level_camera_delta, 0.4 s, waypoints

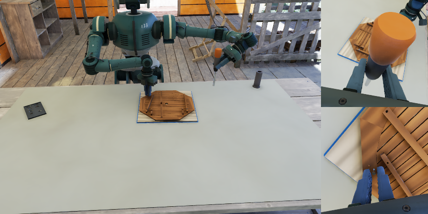R -86 753 1283, 0 100 -1, 86 0 -52, 12. L 292 547 1219, -79 60 -16, -21 -1 98, 29. Base. Camera 793, -1 55 83, 100 1 0

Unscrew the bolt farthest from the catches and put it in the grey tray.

R499500500500536500488 L500499500500500500471 B500500500
